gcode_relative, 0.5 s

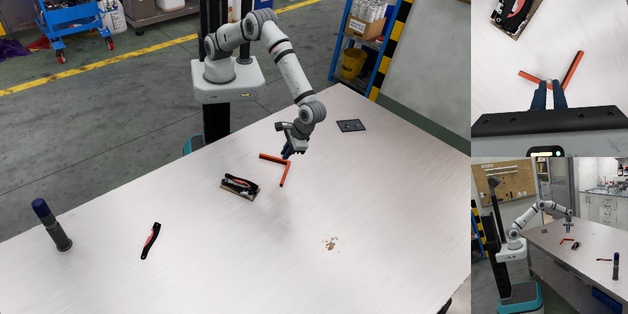R 652 174 112, -16 -24 -96, -98 -4 18, 11. Base. Camera 1509 -167 979, -70 13 -70, 16 99 2

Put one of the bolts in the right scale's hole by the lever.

G91 G1 X57.1 Y-84.8 Z-20.4 A-13.8 B-7.3 C-7.0 S0.5
